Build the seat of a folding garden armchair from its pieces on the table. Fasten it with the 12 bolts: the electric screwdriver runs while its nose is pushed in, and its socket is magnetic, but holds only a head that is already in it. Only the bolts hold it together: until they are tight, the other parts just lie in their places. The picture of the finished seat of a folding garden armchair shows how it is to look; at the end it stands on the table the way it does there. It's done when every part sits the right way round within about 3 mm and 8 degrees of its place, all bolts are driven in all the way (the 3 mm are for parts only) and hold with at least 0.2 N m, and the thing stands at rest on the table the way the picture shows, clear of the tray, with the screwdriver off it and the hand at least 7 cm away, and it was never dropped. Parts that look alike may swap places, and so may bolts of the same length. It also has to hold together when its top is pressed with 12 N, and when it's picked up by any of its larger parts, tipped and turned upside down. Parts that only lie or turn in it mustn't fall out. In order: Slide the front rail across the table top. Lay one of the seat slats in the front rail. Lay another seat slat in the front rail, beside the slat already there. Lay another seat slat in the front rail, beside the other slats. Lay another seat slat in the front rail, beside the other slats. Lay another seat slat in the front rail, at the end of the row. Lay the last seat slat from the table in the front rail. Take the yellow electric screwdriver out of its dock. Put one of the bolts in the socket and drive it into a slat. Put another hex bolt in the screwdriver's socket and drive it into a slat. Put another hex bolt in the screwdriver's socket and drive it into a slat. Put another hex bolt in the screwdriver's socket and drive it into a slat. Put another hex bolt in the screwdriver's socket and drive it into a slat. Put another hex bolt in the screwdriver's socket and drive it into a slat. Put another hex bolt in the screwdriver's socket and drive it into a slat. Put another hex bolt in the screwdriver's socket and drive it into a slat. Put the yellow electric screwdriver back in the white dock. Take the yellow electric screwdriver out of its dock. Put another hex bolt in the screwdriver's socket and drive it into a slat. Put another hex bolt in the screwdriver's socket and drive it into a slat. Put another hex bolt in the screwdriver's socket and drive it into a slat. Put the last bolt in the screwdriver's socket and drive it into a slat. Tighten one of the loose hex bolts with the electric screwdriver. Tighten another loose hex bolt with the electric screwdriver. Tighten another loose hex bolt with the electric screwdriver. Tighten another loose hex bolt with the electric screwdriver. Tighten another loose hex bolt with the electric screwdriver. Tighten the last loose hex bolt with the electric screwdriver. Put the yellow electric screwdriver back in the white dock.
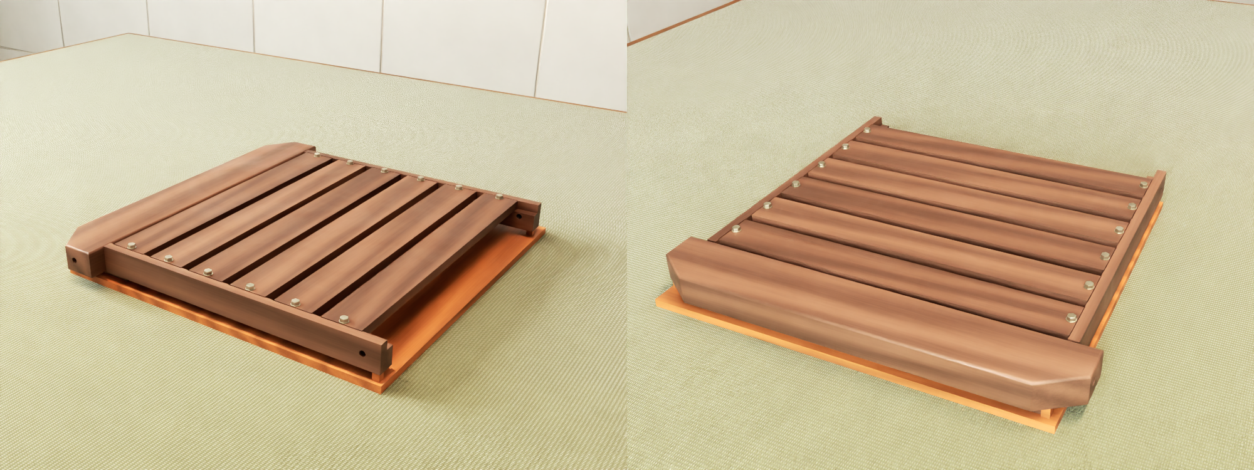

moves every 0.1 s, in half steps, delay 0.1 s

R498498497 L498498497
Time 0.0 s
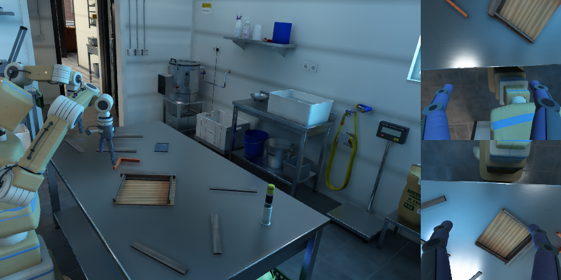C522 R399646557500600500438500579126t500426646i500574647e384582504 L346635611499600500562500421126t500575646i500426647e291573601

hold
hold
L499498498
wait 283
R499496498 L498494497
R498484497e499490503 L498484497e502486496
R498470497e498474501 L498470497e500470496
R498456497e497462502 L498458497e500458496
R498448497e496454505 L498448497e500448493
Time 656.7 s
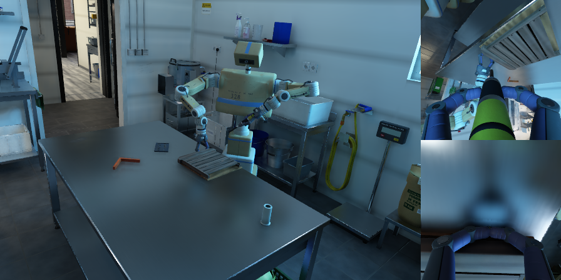C522 R503722746512598487575500567000t500491629i500505630e459627786 L565657733426566509496509401024t500522630i500481630e670595744

R481498512
R479498511504500502500
R475498513505500504500
R473498513506500506500
R474496514506500506500
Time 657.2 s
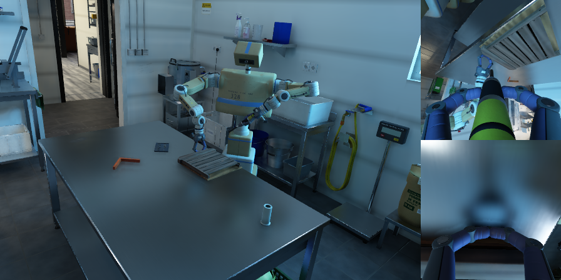C522 R498722748510599489575500567000t500491629i500505630e457626788 L565657733426566509496509401024t500522630i500481630e670595744

R474496514506500506500
R476496515506500506500
R476498515506500506500
R474498514506500506500
R473496513506500506500
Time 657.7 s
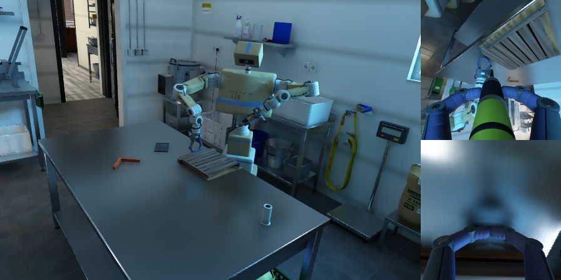C522 R491722752506600494575500567000t500491629i500505630e455625789 L565657733426566509496509401024t500522630i500481630e670595744

R473496513506500506500
R475498513506500506500t500503499
R480498513503500505500
R489498509502500503500
R498498504
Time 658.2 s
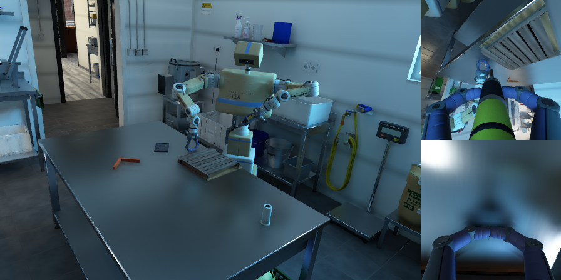C522 R484722755501600499575500567000t500491630i500505630e454624790 L565657733426566509496509401024t500522630i500481630e670595744

hold
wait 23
Ri500496498
hold
hold
hold
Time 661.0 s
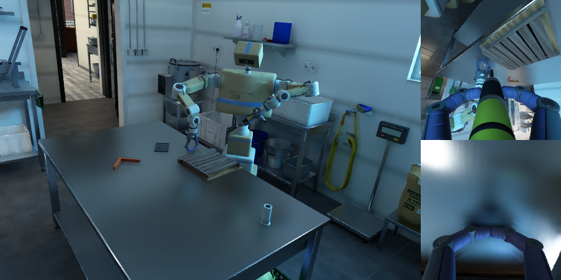C522 R484722755501600500575500567000t500491630i500505630e454624790 L565657733426566509496509401024t500522630i500481630e670595744

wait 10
R501498502500498500500
R501498502500490500500
R501498502500480500500
R501498502500472500500
R503498501500466500500
R501498502500464500500
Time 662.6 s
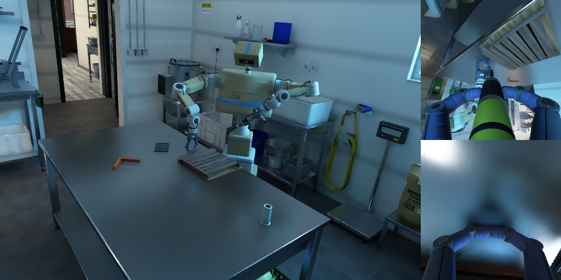C522 R484722755501600500566500576000t500491630i500505630e454623790 L565657733426566509496509401024t500522630i500481630e670595744

R501496502500464500500
R501496502500464500500
R501498502498464501500
R499498503498464501500t500502498
R500498504500464500500e506490491
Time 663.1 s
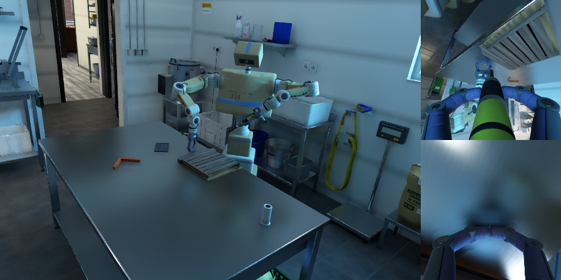C522 R484722755501600500537500593000t500491630i500505630e454622789 L565657733426566509496509401024t500522630i500481630e670595744

R499498503500464500500
R501496502500464500500
R501498502500464500500
R501498502500466500500
R501496502500470500500
